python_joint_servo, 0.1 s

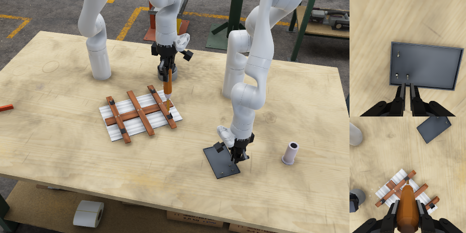R joints 72 25 22 83 -10 73 35, 314 76 267, 0 1 -100, 99 -11 0, 30. L joints -19 39 -19 109 21 35 41, 485 375 49, 0 0 -100, -82 -58 0, 8. Camera 1254 307 1014, -69 -15 -71, -21 98 0
right.servo_j([1.260, 0.443, 0.391, 1.448, -0.176, 1.280, 0.602])
right.gripper.move(0.030)
left.servo_j([-0.334, 0.684, -0.334, 1.901, 0.374, 0.616, 0.718])
left.gripper.move(0.008)

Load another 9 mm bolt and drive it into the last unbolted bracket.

right.servo_j([1.291, 0.438, 0.422, 1.466, -0.188, 1.273, 0.605])
right.gripper.move(0.000)
left.gripper.move(0.009)
